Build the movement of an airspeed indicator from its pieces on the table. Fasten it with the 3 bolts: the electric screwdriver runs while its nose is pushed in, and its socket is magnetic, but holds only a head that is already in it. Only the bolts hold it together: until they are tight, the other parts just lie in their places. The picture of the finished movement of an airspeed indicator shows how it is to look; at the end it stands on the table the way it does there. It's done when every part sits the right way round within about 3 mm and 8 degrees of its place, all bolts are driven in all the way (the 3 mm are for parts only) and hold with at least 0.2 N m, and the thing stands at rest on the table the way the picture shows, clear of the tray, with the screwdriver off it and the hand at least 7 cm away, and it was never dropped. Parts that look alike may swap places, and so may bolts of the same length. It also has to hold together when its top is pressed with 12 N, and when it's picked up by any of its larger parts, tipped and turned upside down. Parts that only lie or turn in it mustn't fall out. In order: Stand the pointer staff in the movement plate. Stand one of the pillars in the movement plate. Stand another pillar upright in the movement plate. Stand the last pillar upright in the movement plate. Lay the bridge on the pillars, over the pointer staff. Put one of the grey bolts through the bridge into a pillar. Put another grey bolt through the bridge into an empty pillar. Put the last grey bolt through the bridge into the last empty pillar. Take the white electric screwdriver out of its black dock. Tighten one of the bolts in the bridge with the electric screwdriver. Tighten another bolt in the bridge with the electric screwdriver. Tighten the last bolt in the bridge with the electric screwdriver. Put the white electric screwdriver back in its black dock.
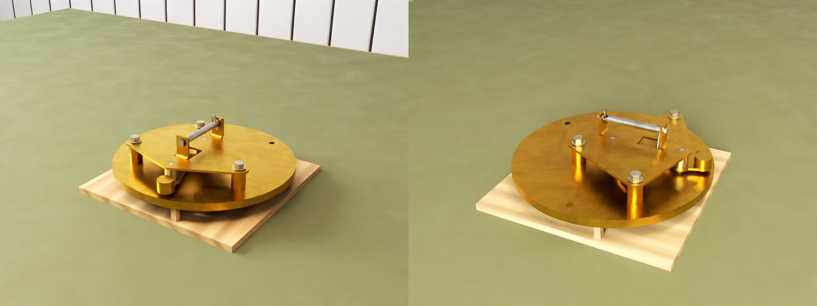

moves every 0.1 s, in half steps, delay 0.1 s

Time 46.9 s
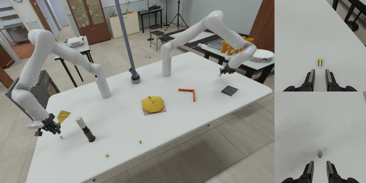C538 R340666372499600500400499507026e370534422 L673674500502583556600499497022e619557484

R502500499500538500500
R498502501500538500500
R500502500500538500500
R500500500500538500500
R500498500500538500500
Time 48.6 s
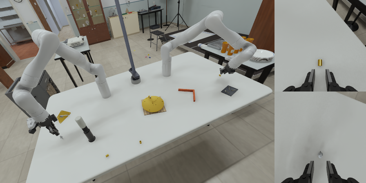C538 R341667371500600501434499575026e378535417 L673674500502583556600499497022e619557484

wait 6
R500500500500504500500
R500500500500510500500
R501500502500516500500
R501500502500522500500
R501500502500530500500
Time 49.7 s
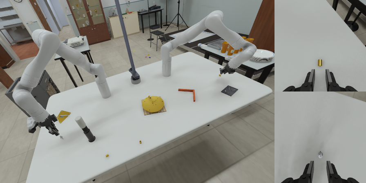C538 R341667372500600501440499580026e378535417 L673674500502583556600499497022e619557484

R503500501500534500500
R501500502500536500500
R500500500500536500500
R499500498500532500500
R502500499500526500500
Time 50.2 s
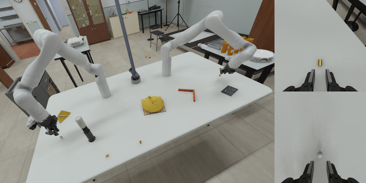C538 R341666372500600500468500595026e381535416 L673674500502583556600499497022e619557484

R498500501500520500500
R498500501500512500500
hold
R502498499500502500500
hold
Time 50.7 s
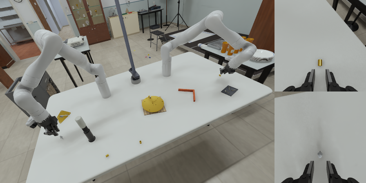C538 R341667372500600500480500598026e383536415 L673674500502583556600499497022e619557484

hold
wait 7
R500502500500504500500
R500506500500508500500
R500510500500516500500
R499514498500522500500
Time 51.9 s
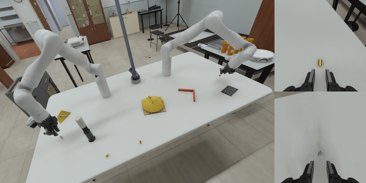C538 R341667372500600500483500599026e383536414 L673674500502583556600499497022e619557484

R497518499500528500500
R498522501500532500500
R500522500500528500500
R499522498500522500500
R498524501500516500500
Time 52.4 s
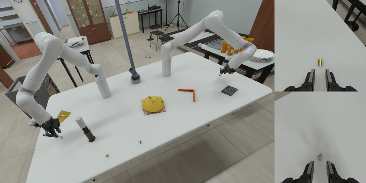C538 R341671372500600500507500600026e384539411 L673674500502583556600499497022e619557484

R501524502500508500500
R500520500500504500500
R500518500
R500512500
R500506500500500500474
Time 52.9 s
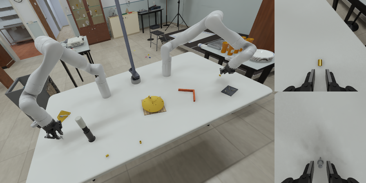C538 R340677372500600501515499599026e384542407 L673674500502583556600499497022e619557484

hold
R500500500
hold
hold
hold
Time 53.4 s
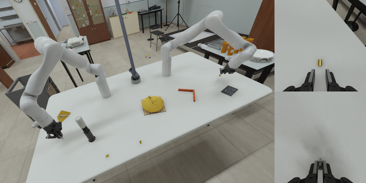C538 R341678372500600501515499599009e383542407 L673674500502583556600499497022e619557484

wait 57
R500496500
R500492500
R500482500500498500500
R501472502
R505464504500494500500
